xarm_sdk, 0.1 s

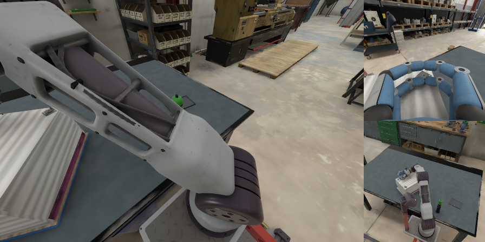R 670 520 190, -78 58 -25, 59 81 4, 0, tips 18 -6 129, 18 5 129, -18 8 131, -18 -8 131. Base. Camera 311 138 433, 53 -45 -72, -65 -76 0
arm.set_servo_cartesian([670.2, 519.9, 190.1, 170.7, -75.4, 153.0])
arm.set_gripper_position(0)
arm.move_thumb(18.4, -6.4, 129.4)
arm.move_index(18.4, 5.4, 129.2)
arm.move_middle(-18.4, 8.0, 131.2)
arm.move_ring(-18.4, -7.9, 130.5)
base.move(0.0, 0.0, 0.0)

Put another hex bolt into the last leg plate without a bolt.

arm.set_servo_cartesian([670.2, 519.9, 196.1, 170.6, -75.3, 153.1])
arm.move_thumb(18.4, -6.7, 129.1)
arm.move_index(18.4, 5.0, 128.9)
arm.move_middle(-18.4, 4.3, 128.9)
arm.move_ring(-18.4, -4.4, 129.0)
base.move(0.0, 0.2, 0.0)
